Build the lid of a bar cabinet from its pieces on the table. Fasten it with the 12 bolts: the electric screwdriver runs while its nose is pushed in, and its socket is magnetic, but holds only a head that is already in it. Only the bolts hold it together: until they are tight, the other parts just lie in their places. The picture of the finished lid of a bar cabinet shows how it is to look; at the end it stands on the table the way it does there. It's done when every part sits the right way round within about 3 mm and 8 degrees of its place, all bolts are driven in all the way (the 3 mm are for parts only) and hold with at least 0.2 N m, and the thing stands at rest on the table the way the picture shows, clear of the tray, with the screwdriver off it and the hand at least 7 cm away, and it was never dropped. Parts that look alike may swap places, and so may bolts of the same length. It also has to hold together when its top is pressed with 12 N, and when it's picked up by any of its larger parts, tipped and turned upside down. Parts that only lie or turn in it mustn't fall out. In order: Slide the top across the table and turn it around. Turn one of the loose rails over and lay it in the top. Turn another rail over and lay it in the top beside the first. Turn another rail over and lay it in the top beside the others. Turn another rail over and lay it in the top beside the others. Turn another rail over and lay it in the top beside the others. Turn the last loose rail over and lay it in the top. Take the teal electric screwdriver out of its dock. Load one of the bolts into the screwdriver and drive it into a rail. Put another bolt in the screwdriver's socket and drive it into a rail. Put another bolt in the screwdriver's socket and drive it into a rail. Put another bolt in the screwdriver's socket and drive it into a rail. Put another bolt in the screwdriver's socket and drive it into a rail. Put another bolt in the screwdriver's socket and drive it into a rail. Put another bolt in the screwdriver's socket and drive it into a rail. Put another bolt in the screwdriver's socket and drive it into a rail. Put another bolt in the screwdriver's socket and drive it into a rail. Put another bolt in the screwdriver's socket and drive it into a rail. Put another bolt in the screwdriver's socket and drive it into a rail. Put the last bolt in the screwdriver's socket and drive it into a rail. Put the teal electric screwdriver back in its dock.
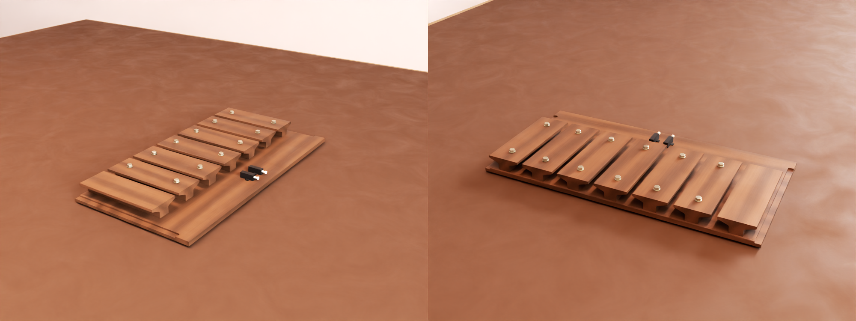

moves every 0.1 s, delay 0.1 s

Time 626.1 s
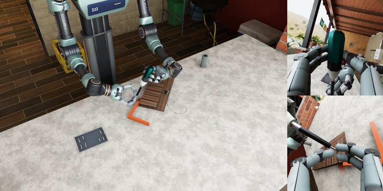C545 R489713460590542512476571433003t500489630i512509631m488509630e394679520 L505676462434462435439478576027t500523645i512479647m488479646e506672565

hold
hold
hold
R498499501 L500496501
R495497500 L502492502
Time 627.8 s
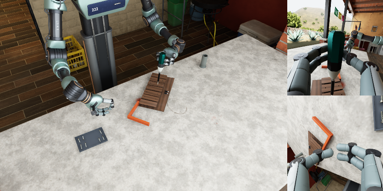C545 R451717436551583520415553495006t500488630i512511631m488511631e384669493 L527684505451490413413495549027t500523645i512479647m488479646e515671624

R463507472511523530500 L509517525501497496500
R463509473508523529500 L504514511
R463510472506522528500 L501510503500500500500
R464510473503519525500 L499504500
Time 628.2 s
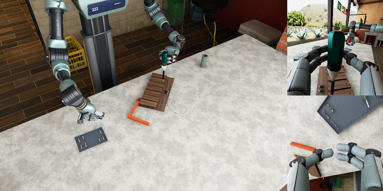C545 R437720426524594522405518527006t500488630i512511631m488511631e389665485 L531690514454494411411499546027t500523645i512479647m488479646e516668629

R468511476501515520500
R475516483500511513500
R484517490499506508500
R491515496
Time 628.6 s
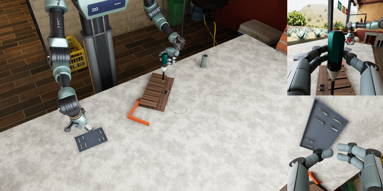C545 R424725416502597523413490549006t500488630i512511631m488511631e395658477 L531691514454494411411499546027t500523645i512479647m488479646e516669628

R497509498
hold
hold
hold
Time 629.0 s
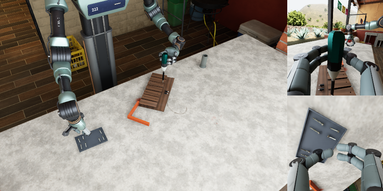C545 R421730415499597522414488550006t500488630i512511631m488511631e397657476 L531691514454494411411499546027t500523645i512479647m488479646e516669629

Li500523490
hold
hold
Li500523491
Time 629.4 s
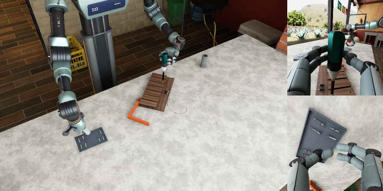C545 R421730415499598522414488550006t500488630i512511631m488511631e397657476 L531691514454494411411499546026t500523645i512480646m488479646e516669629

hold
hold
hold
hold
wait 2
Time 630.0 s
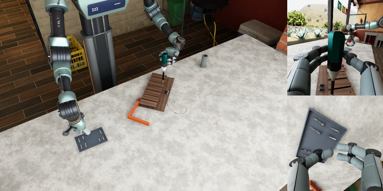C545 R421730415499598522414488550006t500488630i512511631m488511631e397657476 L531691514454494411411499546026t500523645i512480646m488479646e516669629

hold
hold
hold
hold
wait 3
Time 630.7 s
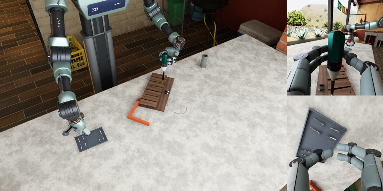C545 R421730415499598522414488550006t500488630i512511631m488511631e397657476 L531691514454494411411499546026t500523645i512480646m488479646e516669629

hold
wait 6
L498499499
L497500498
L496501498
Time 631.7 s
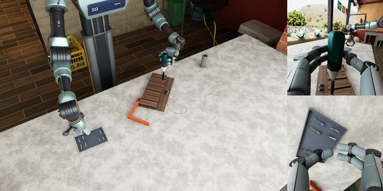C545 R421730415499598522414488550006t500488630i512511631m488511631e397657476 L530691513454494411411499546026t500523645i512480646m488479646e515669628

L495501498
L495501498
L495501499
L495501500
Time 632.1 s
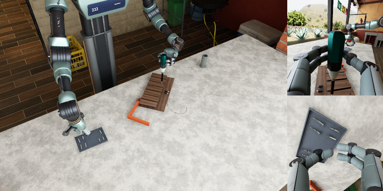C545 R421730415499598522414488550006t500488630i512511631m488511631e397657476 L529693512454494411411499546026t500523645i512480646m488479646e513670627

L497502500
L499503500
L499503500
L499503500
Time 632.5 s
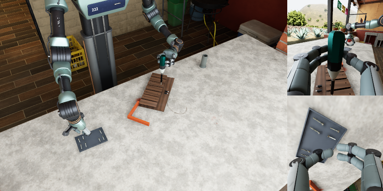C545 R421730415499598522414488550006t500488630i512511631m488511631e397657476 L528694512454494411411499546026t500523645i512480646m488479646e512671626

L499503501
L499505501
L499505501
L500505500
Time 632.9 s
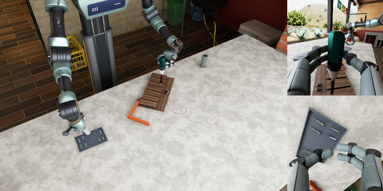C545 R421730415499598522414488550006t500488630i512511631m488511631e397657476 L528696512454494411411499546026t500523645i512480646m488479646e512671625

L500505500
L500505501
L500503501
L499498501
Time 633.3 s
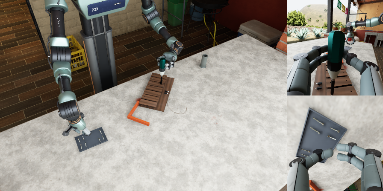C545 R421730415499598522414488550006t500488630i512511631m488511631e397657476 L528698512454493411411499546026t500523645i512480646m488479646e511672623

L499498501
hold
hold
hold
hold
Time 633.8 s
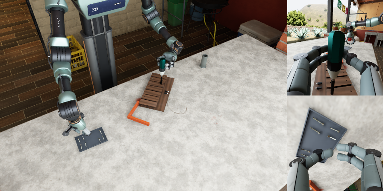C545 R421730415499598522414488550006t500488630i512511631m488511631e397657476 L528698512454494411411499546026t500523645i512480646m488479646e511672624

hold
L500499501
L500501501
L500502501
L499503501
L500503501
L500503501
